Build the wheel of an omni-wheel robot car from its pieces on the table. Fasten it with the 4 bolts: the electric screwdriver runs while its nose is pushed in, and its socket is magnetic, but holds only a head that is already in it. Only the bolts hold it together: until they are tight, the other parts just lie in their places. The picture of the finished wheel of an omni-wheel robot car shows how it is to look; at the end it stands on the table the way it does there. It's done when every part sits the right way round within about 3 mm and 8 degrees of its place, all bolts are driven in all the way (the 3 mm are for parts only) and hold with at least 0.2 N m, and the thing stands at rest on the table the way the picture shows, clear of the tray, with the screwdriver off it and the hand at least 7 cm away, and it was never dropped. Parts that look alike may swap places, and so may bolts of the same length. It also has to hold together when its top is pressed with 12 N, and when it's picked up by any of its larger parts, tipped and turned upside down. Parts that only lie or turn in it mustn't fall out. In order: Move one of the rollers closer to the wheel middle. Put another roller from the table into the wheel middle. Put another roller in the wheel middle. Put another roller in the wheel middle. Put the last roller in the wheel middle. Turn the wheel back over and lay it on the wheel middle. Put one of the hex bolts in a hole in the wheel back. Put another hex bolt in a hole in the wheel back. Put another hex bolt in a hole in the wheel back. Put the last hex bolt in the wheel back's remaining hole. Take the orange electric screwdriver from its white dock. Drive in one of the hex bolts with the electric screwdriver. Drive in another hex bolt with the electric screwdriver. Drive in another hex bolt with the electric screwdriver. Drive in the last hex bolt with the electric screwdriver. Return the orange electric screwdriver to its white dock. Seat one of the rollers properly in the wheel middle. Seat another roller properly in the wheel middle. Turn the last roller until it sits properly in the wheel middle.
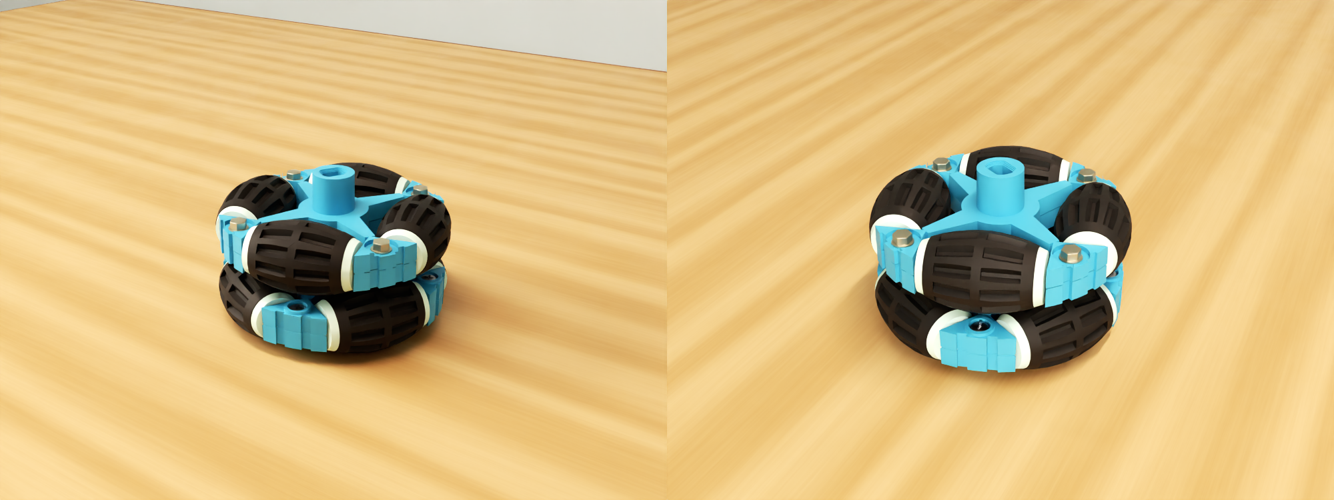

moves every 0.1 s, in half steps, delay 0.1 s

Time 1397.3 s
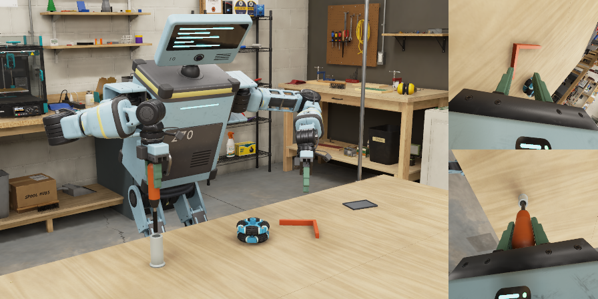C512 R444614635500600499558500419034e373574660 L573647730491574433491433427040e589582839

hold
L500500500
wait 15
R500502500
R500514500
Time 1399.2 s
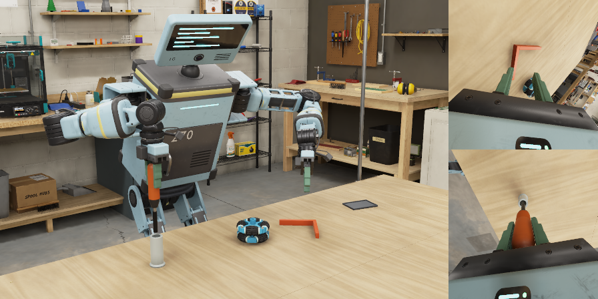C512 R443614635500600499558499419034e373574660 L573647730491574433491433427040e589582839

R498526499
R498536499
R499542502
R499546502
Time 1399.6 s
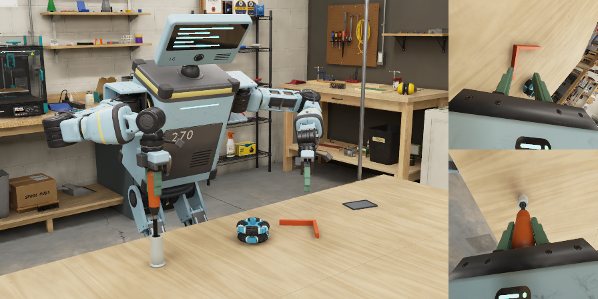C512 R443621635500600499558499419034e372576660 L573647730491574433491433427040e589582839

R498548499e497508503
R498544499
R501536498
R500528500
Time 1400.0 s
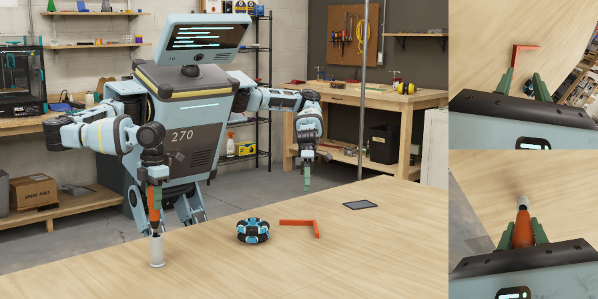C512 R443632635500600499558500419034e371579661 L573647730491574433491433427040e589582839

R500518500
R499508502
hold
hold
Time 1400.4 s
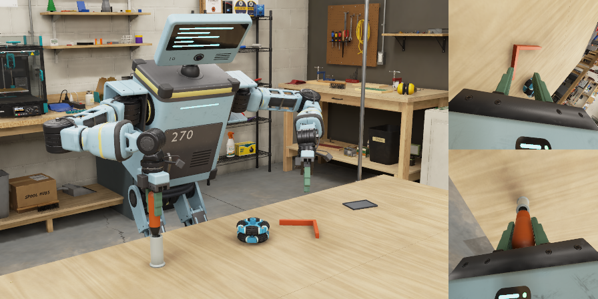C512 R443635635500600499558500419034e371580661 L573647730491574433491433427040e589582839

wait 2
R500500500
R500504500
R502508501
R502508501
R500506500
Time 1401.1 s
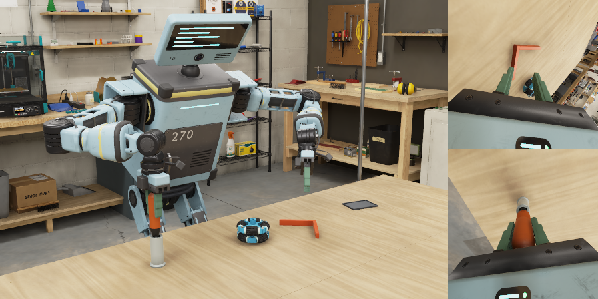C512 R443637635500600499558500419034e371581661 L573647730491574433491433427040e589582839

R500504500
R500504500
R500506500
hold
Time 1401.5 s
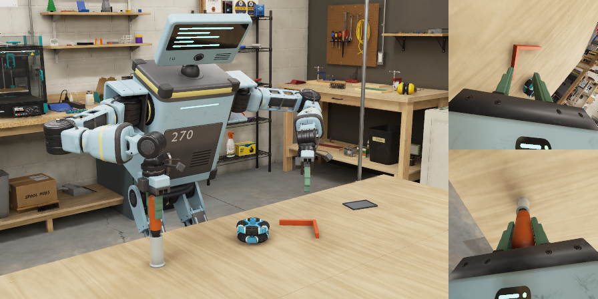C512 R443638635500600500558500419034e371581661 L573647730491574433491433427040e589582839

R498496499
hold
hold
hold
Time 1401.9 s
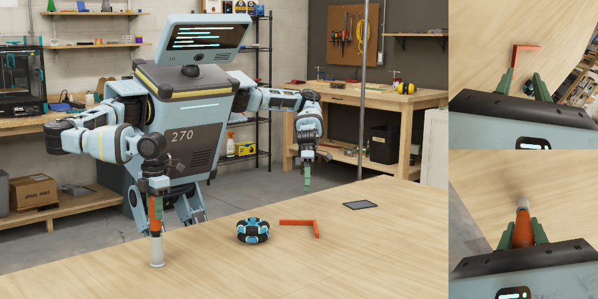C512 R443638635500600500558500419034e371581661 L573647730491574433491433427040e589582839

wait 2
R500498500500500500521
hold
R500500500
R500502500
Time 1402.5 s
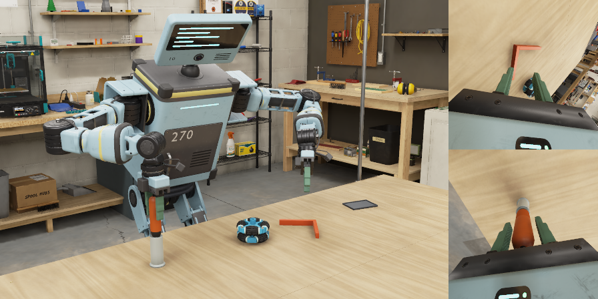C512 R443638635501600500558499419055e371581661 L573647730491574433491433427040e589582839

R500500500
R500486500
R500468500
R500450500
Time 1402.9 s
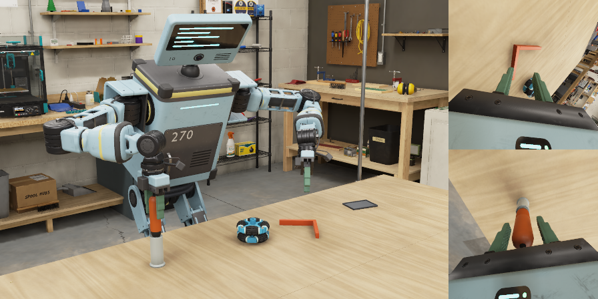C512 R443636635500600500558499419055e371581661 L573647730491574433491433427040e589582839

R502438501
R500434500
R499436502
R500444500
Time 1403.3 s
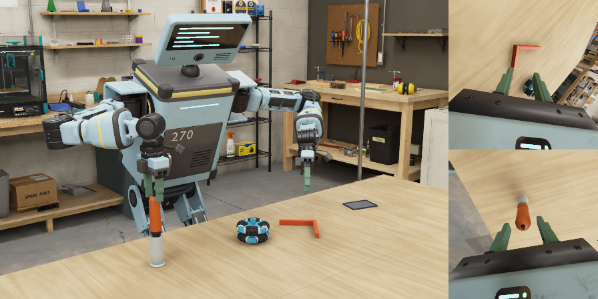C512 R443622635501600499558499419055e372578660 L573647730491574433491433427040e589582839

R500456500
R500474500
hold
hold
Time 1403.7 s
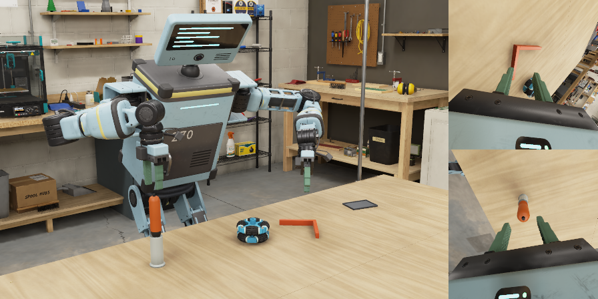C512 R443614635500600500558499419055e372575660 L573647730491574433491433427040e589582839

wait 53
R503500503502500501503
R518498514503504503500
R534498526505508504494
R548498539507512505500
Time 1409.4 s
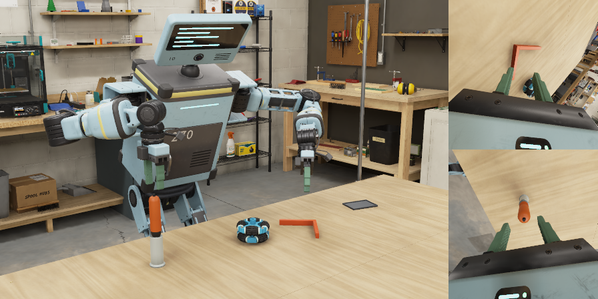C512 R445614637499600501557501418058e374575659 L573647730491574433491433427040e589582839

R558496547508516508500e558494477
R567496556510522511500
R575496563514526513497e582482477
R577498564515528515500e587466481
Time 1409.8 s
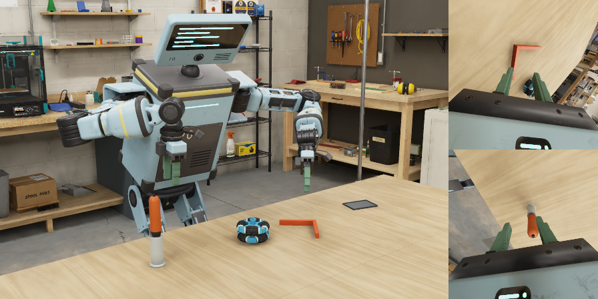C512 R457614647494600507546509412052e387575654 L573647730491574433491433427040e589582839

R577500564514530517500e592468486
R574512561513532519500
R572526560513532521497e591500496
R564546554512532523507
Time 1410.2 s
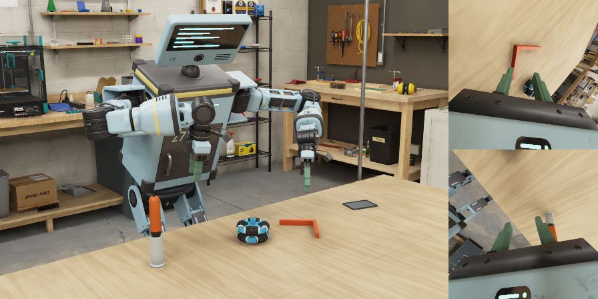C512 R474614661484597520522523405049e407570651 L573647730491574433491433427040e589582839

R552562547512532523500
R540578539509532524500
R532586532509530524497
R529592528509528524500
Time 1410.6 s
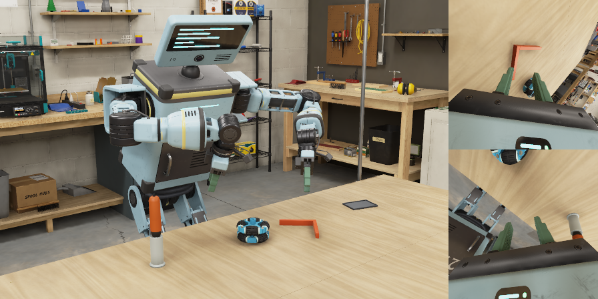C512 R486627672473590533493533406046e424575652 L573647730491574433491433427040e589582839

R527592527507526525500
R525590527505522524500e554546526
R522586525505520519497
R516578524504516517500
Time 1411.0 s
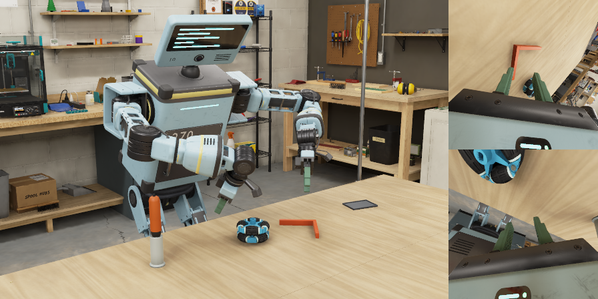C512 R492647679464582545468534412043e437587657 L573647730491574433491433427040e589582839

R510568526501512513500
R507552523500508509500
R504538517
R500520509500502500500
